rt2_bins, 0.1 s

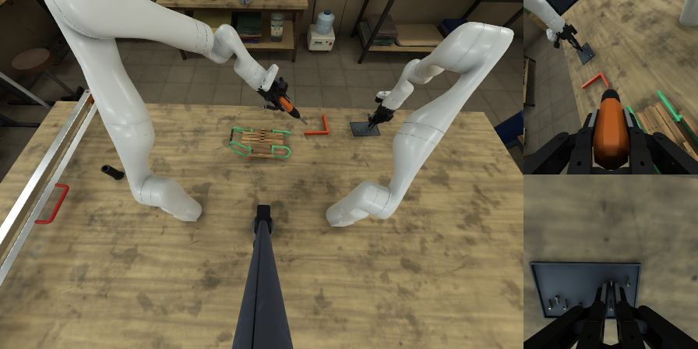R 568 -593 30, 0 0 -100, 9 -100 0, 8. L 476 -71 251, 2 -68 -73, -84 39 -38, 33. Camera -101 2 803, 41 1 -91, 3 -100 0

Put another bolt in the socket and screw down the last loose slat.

0 128 128 128 128 128 128 228 128 128 128 128 128 128 186
